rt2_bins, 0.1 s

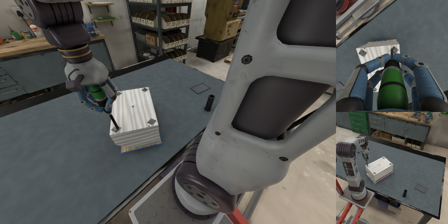R 649 113 310, 0 -1 -100, 49 87 0, 4, tips 19 -10 145, 18 10 145, -18 12 145, -18 -11 145. Base. Camera 292 138 570, 53 -45 -72, -65 -76 0

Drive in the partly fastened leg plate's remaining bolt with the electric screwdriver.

0 127 128 127 128 128 128 255 128 128 128 128 128 128 128 128 128 128 128 128 128 128 128
